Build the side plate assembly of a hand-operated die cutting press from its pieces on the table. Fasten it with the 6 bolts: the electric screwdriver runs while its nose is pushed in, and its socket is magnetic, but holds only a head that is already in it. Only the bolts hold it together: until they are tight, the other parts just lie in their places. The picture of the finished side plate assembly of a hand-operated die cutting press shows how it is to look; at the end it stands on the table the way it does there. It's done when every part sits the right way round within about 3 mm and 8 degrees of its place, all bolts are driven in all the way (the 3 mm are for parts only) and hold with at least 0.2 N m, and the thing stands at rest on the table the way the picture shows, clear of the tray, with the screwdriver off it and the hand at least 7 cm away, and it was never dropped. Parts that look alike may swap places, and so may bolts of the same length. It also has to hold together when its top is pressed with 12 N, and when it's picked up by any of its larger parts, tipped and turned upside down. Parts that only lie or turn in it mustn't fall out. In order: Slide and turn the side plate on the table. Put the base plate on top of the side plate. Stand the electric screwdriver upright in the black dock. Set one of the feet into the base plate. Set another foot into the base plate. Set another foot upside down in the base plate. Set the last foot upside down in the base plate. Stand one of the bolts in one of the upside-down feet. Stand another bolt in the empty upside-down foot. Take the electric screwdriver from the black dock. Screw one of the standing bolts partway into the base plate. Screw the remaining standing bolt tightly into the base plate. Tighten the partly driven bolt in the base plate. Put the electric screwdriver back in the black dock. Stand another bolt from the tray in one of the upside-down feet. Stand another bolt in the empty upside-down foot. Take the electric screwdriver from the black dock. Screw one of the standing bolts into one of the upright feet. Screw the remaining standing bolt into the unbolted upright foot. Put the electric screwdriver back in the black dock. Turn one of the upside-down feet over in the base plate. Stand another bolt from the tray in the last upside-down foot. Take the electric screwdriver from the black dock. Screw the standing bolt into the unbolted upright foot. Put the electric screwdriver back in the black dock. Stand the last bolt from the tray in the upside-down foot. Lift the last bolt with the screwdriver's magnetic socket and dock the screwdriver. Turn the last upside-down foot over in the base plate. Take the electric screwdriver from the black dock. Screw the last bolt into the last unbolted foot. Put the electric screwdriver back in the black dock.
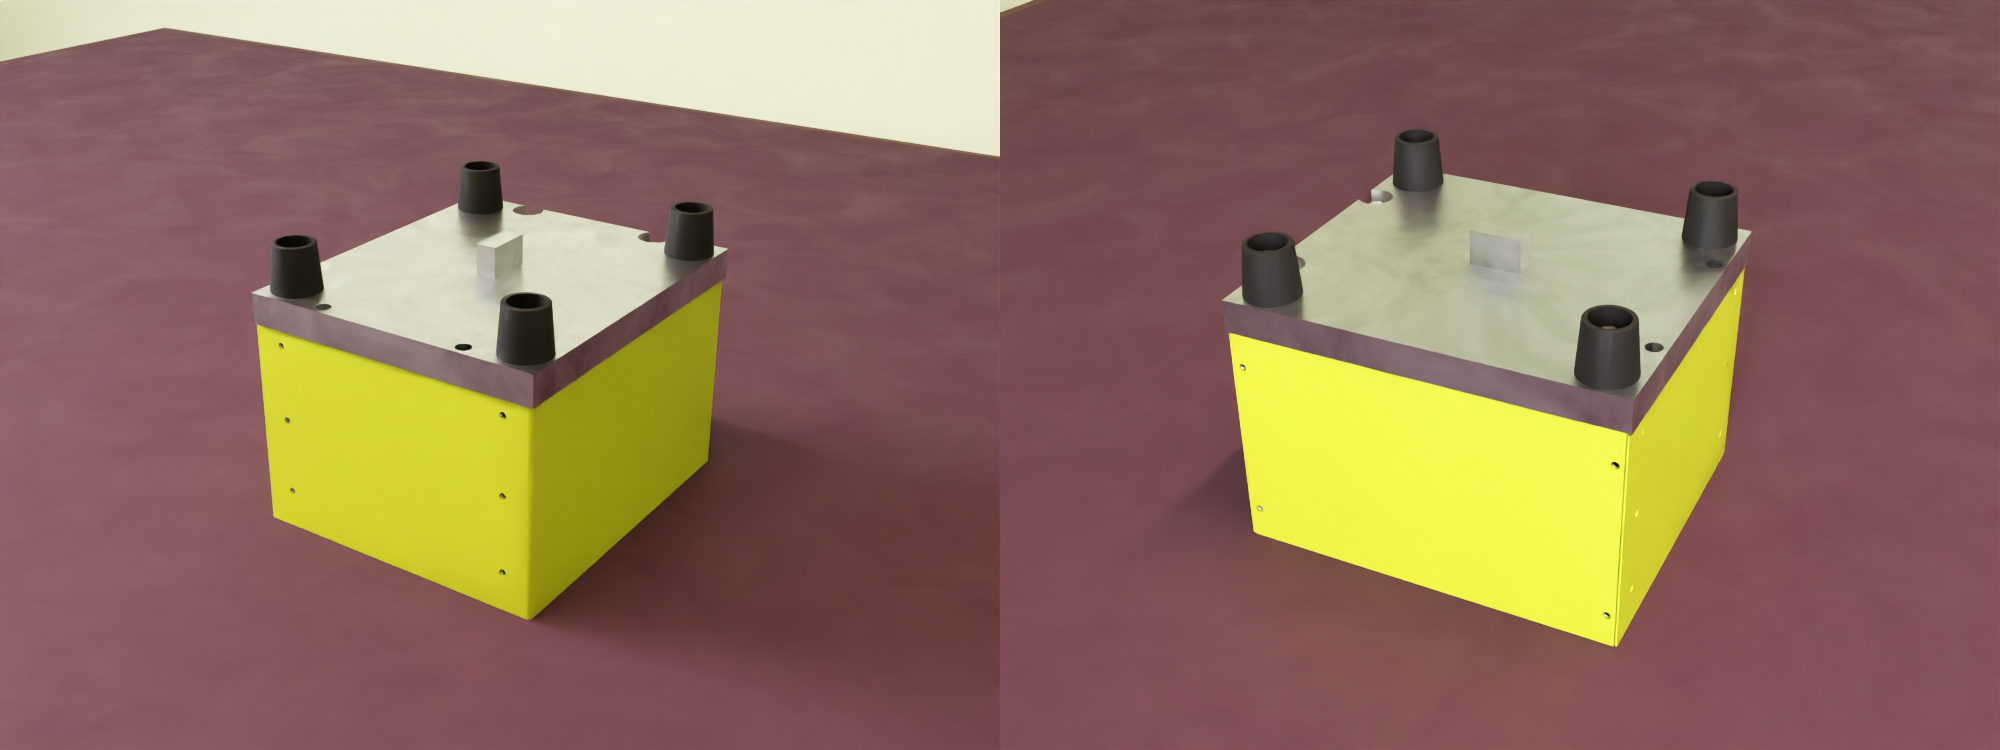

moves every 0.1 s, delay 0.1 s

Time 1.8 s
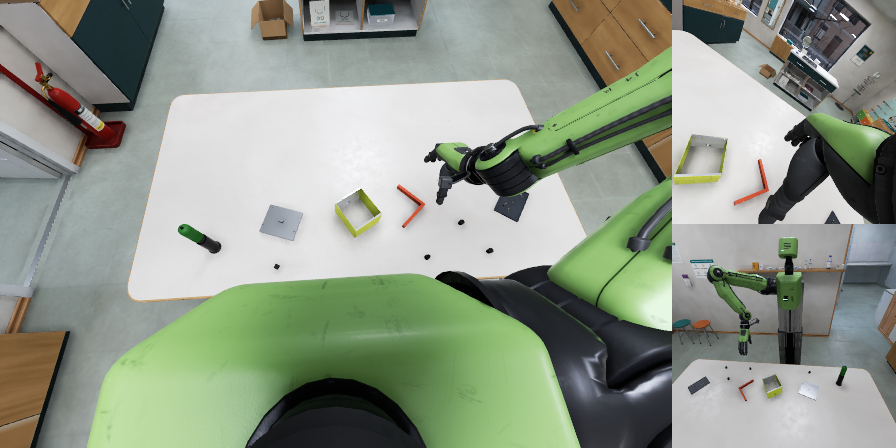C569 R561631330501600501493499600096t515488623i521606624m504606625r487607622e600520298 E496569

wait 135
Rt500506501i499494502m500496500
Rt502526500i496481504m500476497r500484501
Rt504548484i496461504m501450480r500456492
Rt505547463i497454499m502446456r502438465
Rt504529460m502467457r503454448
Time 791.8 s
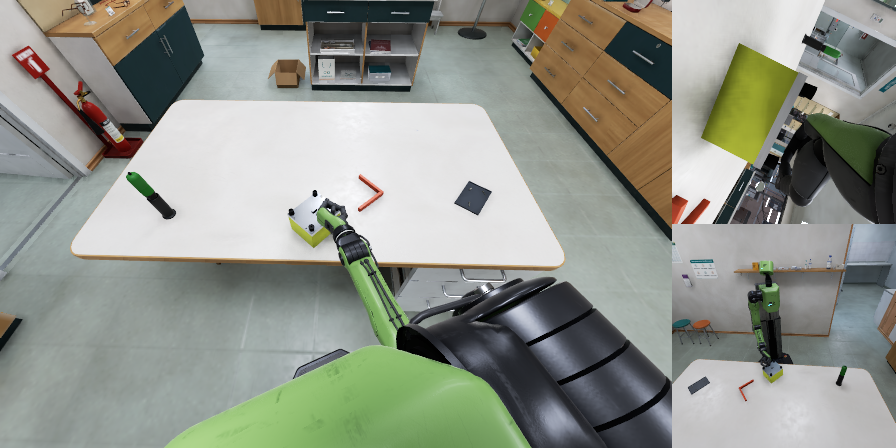C556 R500659376526518595404500526000t517540606i519551608m507544570r490541562e539638258 E478556

hold
hold
R500500501
hold
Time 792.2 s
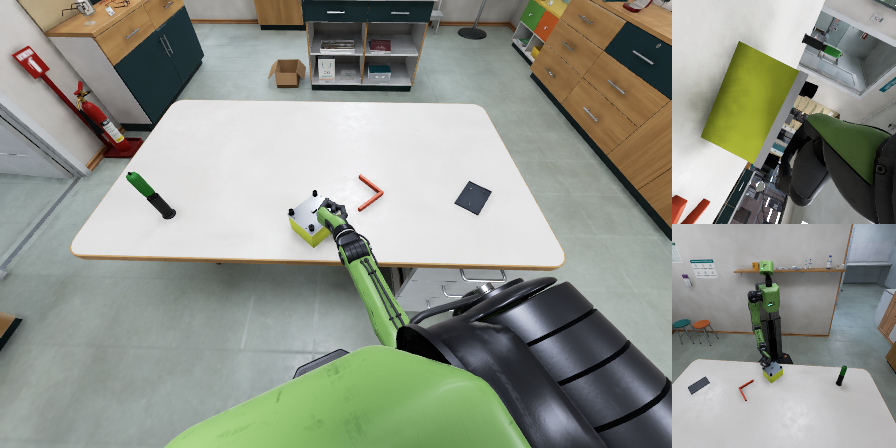C556 R500659377526518595404500526000t517540606i519551608m507544570r490541562e539638258 E478556

hold
hold
hold
hold
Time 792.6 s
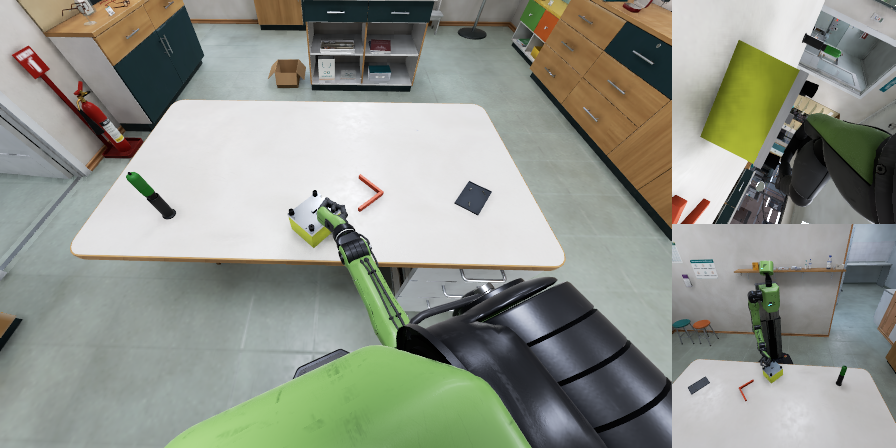C556 R500659377526518595404500526000t517540606i519551608m507544570r490541562e539638258 E478556

hold
hold
R500498500
R500496500
R500494499498500500500
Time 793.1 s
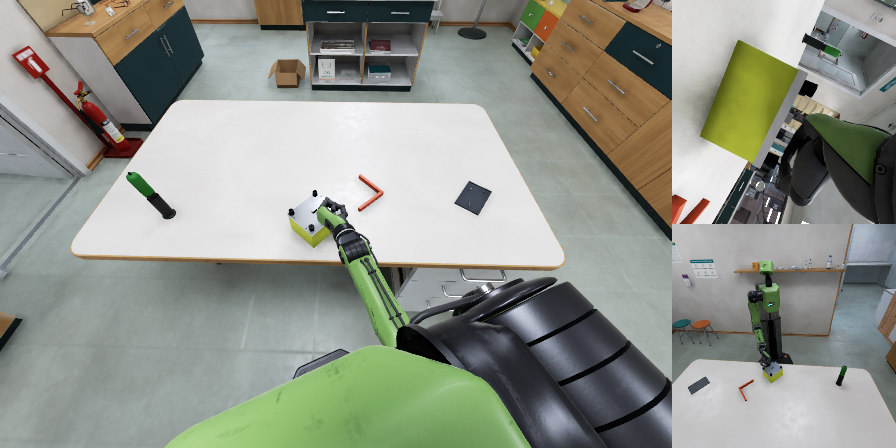C556 R500658377526518595404500526000t517540606i519551608m507544570r490541562e539638258 E478556

R500493499495501501500
R500491500491501503500
R500491501488502504500
R500493501485503505500
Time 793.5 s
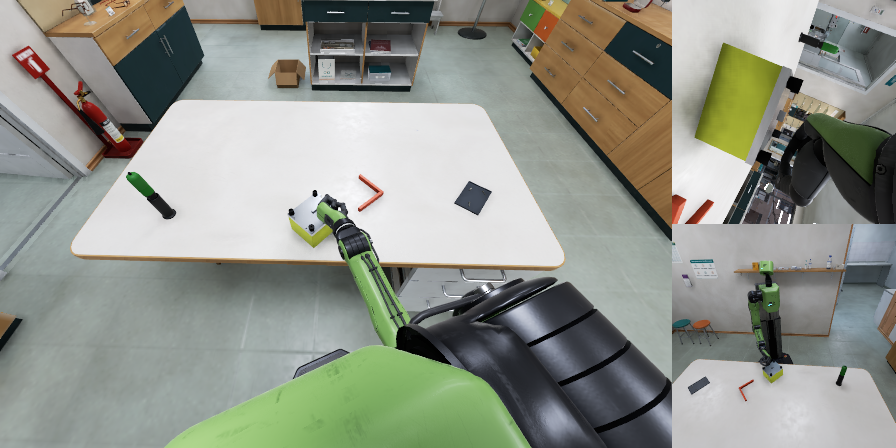C556 R500655377527527592404500528000t517540606i519551608m507544570r490541562e539638259 E478556

R500494500483505505500
R500494500483505506500
R500495500484506506500
R501495501484507506500
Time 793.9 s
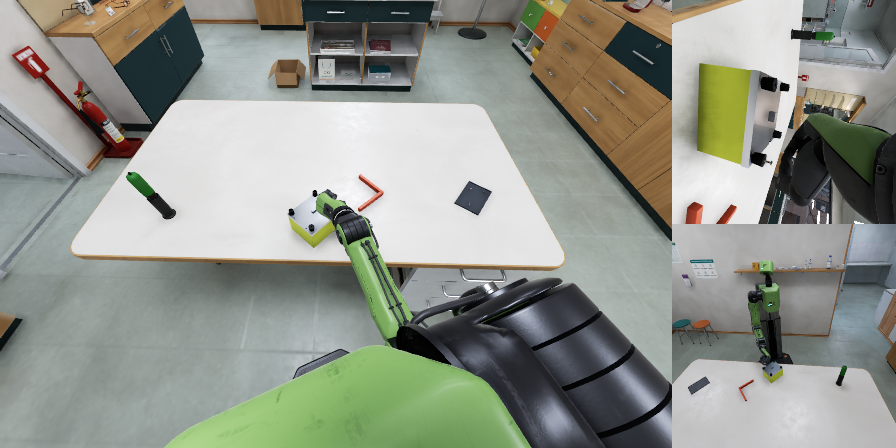C556 R500654376530551581406499535000t517540606i519551608m507544570r490541562e538637263 E478556

R501494500484508507500
R500494500486508507500
R500495500488507506500
R500497501492506504500
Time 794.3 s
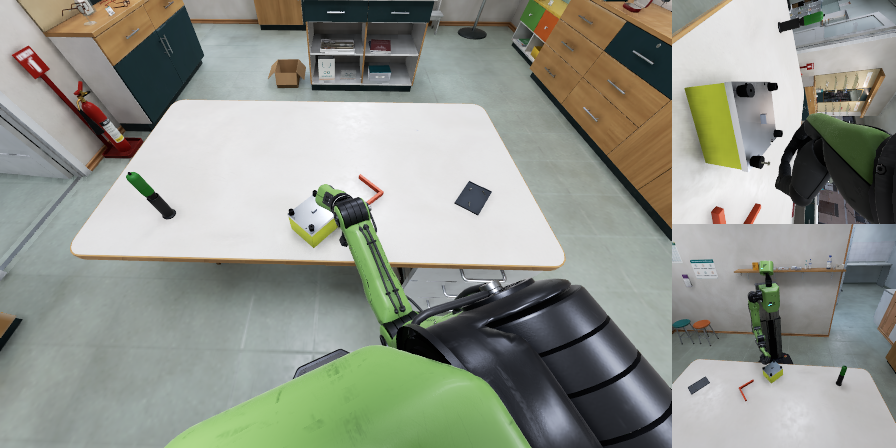C556 R501653376532569564411499545000t517540606i519551608m507544570r490541562e536636271 E478556

R500498501495504502500
R500499500
hold
R500500499500500500500
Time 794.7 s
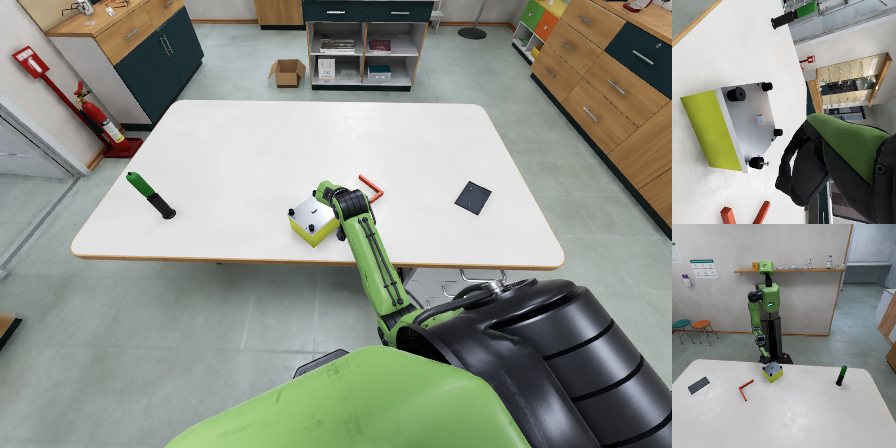C556 R501652376533574558413500549000t517540606i519551608m507544570r490541562e535635274 E478556

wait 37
Rt501503498i501497498
R500499500499501501500t501508495i502492495
R501499500498503503500t501511494i502490494m500500498r500500498
R503498500497506506500t502514492i503487492m500500497r500500497
R505497499496509509500t502515491i503487491m500500497
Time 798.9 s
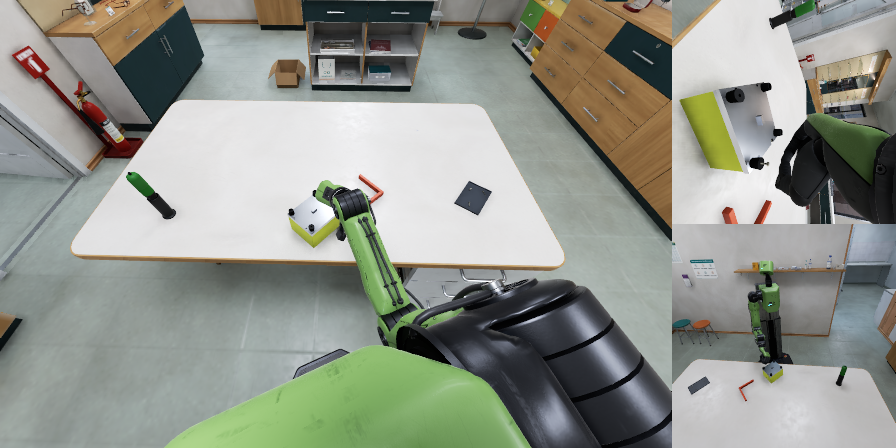C556 R501652375532576557414499551000t517540606i519550607m507544569r490541561e535635274 E478556

R506496498495511511500t502515490m500500497r500501497
R506495498495512511500t502517489i503486489
R506495499495512511500t502513492i502490492m499500500r499500500
R506494499495513511500t501505497i501497497m500500502r500499505
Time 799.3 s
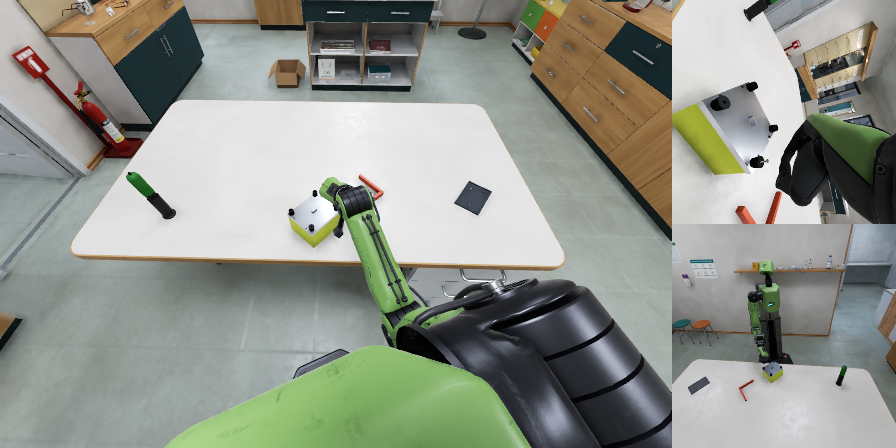C556 R503651374529584547424490564000t517541606i519550607m507544565r490542557e537635276 E478556

R506494499495513511500t500498500i499505500m500499508r500497507
R505494499495513511500i499505501m500499508r500499507
R504494500495513511500t500497501i499505501r500500504
R505493500496513511500
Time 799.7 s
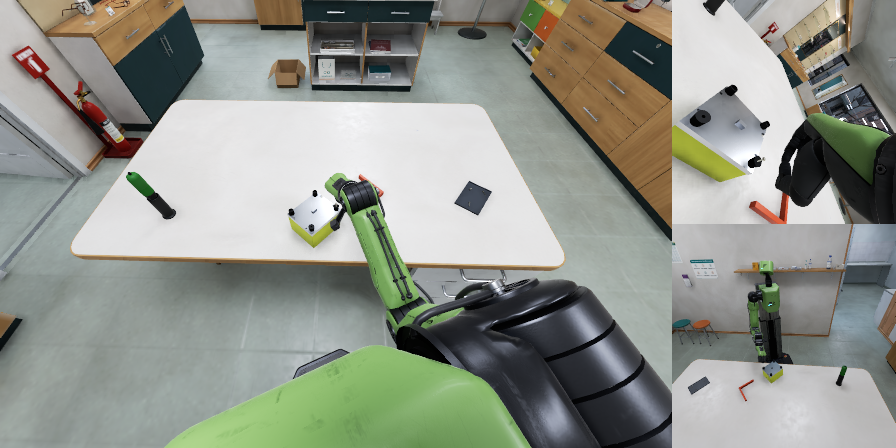C556 R505649373522591535440484578000t517539606i519554607m507543572r490540564e540634278 E478556

R506493500496513511500t500498500
R506494499496513511500
R505493500496514511500
R505493500496514511500t500499500i500501500
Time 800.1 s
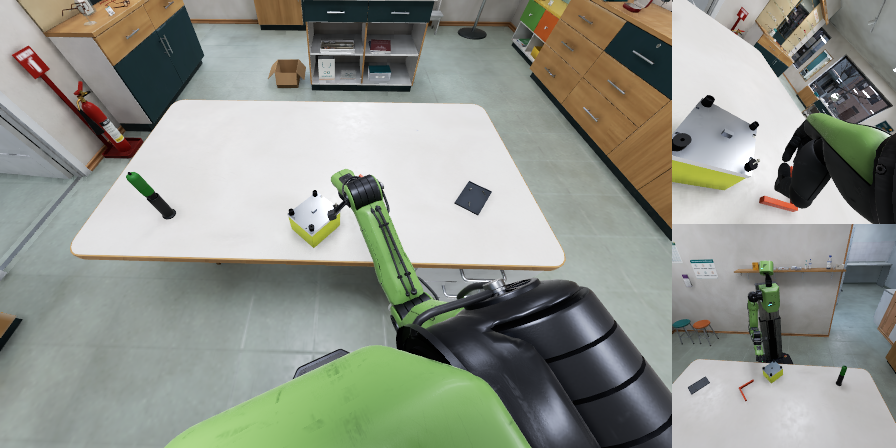C556 R507646373512596526459481589000t517537606i519557608m506543574r490540566e542634280 E478556

R506493500496514511500
R506493500497514510500
R506492500497513510500
R506491501497514510500t500499500
